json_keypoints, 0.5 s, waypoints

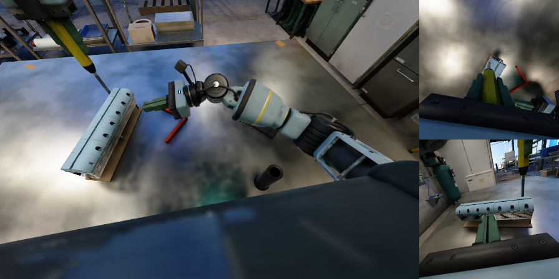R 534 119 900, 0 99 -17, 100 0 0, 2. L 675 280 1007, 0 -2 -100, 0 -100 2, 30. Base. Camera 208 -11 1205, 51 -9 -85, -17 -99 0
{"right": {"points": [534.3, 1.0, 919.6, 523.4, 119.4, 899.7, 545.2, 119.4, 899.8]}, "left": {"points": [675.9, 281.7, 1127.1, 675.2, 255.1, 1007.5, 675.4, 304.6, 1006.7]}, "base": [0.0, 0.0, 0.000]}

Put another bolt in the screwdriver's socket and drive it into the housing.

{"right": {"points": [534.4, 3.9, 918.3, 523.9, 122.3, 898.7, 545.6, 122.3, 898.8]}, "left": {"points": [676.6, 281.3, 1122.7, 675.8, 270.0, 1002.8, 675.9, 290.3, 1002.6]}}
